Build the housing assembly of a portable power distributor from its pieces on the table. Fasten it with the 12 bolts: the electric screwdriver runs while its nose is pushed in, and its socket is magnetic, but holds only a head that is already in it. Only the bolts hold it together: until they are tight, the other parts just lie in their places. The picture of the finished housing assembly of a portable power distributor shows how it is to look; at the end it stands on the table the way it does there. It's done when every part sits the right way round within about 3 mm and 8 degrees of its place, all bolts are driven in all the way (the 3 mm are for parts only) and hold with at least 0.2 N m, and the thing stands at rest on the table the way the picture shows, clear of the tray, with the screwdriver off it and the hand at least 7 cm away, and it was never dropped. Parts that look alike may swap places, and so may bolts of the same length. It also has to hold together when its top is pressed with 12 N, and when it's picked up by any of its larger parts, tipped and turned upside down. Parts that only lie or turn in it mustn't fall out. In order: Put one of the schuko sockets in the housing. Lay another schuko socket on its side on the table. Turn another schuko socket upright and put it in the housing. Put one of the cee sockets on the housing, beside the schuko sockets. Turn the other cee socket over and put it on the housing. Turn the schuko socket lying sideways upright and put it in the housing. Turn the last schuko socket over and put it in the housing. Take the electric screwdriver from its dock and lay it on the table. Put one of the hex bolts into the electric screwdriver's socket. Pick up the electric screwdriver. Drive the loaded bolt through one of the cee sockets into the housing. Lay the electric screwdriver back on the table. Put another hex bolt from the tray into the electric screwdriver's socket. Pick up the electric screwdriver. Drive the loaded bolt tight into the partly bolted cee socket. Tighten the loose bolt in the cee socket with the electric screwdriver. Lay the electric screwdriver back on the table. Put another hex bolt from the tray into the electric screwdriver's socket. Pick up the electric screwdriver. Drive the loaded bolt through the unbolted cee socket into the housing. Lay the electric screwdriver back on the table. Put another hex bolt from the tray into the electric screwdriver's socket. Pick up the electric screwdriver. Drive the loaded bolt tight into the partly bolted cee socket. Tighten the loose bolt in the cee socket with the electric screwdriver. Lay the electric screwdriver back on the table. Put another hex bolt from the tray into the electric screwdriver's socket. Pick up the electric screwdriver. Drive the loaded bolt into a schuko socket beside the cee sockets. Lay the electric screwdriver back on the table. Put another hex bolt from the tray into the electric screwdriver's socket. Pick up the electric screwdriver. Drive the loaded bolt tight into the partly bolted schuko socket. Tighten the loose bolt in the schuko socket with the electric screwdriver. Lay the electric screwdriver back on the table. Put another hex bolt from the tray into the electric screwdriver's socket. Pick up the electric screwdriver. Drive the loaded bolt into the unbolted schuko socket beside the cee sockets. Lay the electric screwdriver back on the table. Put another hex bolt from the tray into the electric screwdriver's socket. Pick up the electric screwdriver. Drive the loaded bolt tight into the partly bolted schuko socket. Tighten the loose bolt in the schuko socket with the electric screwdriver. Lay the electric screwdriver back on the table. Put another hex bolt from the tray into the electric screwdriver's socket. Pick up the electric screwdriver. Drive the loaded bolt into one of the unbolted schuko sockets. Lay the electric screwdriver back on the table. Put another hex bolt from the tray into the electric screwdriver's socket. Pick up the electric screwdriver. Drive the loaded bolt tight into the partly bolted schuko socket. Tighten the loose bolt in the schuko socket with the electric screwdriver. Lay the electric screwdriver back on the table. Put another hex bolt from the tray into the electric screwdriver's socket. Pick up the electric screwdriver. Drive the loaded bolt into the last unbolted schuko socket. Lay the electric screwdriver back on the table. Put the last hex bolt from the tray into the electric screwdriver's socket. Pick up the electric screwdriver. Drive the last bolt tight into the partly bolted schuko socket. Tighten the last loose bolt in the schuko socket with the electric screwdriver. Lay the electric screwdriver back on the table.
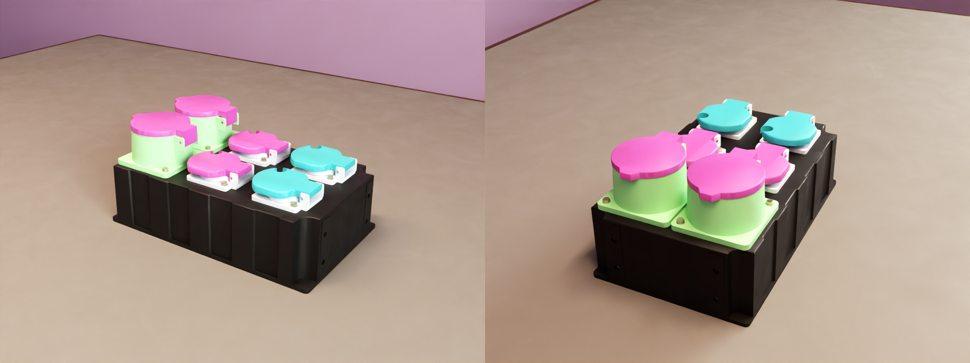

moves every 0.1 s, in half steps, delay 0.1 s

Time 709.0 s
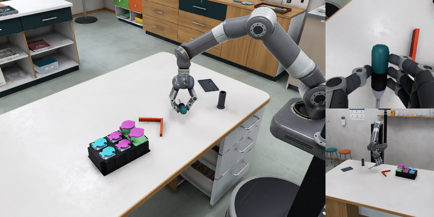C535 R527707550500597477400498492029t500473675i530525677m500525678r470525678e596586520

R534558537531476503500
R528548529523482504500i500487496
R520536517516488503500
R512526507509492502500
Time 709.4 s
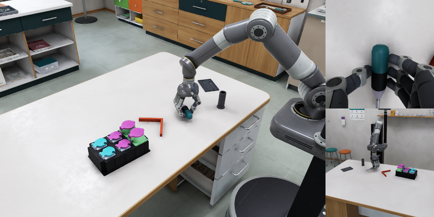C535 R534720558500600497403499475029t500473675i530525677m500525678r470525678e595586515

R503516503504496501500
R500510500
R498504499
hold
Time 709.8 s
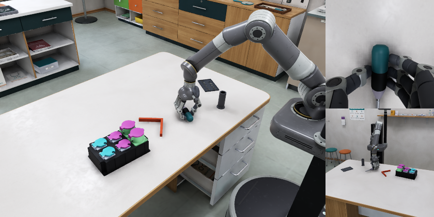C535 R534723558500600499404499474029t500473675i530525678m500525678r470525678e594587515

hold
hold
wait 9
R500502500t500515495i500492498m500492498r500492498
Rt500503500i500499500m500499500r500499500
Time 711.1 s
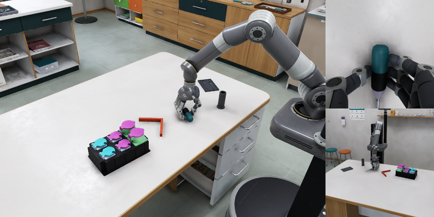C535 R534723558500600499404499474029t500473675i530525678m500525678r470525678e594587515

Rt500499500i500501500m500501500r500501500
Rt500498500i500502500m500502500r500503500
Rt500497500i500503500m500503500r500504500
Rt500494500i500506500m500507500r500507500
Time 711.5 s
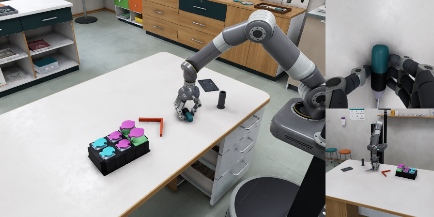C535 R534723558500600499404499473035t500469676i530528678m500528678r470528678e594588515

Rt500489500i500510500m500510500r500509500
Rt500491500
Rt500495500
Rr500502500
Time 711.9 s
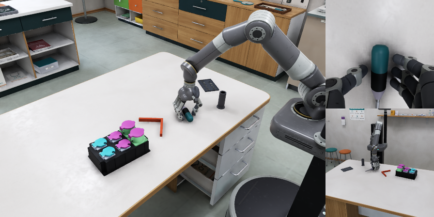C535 R534723558500600499404499473053t500461676i530536678m500537678r470536678e594588515

R501490498
R503466500
R503444500
R501436498
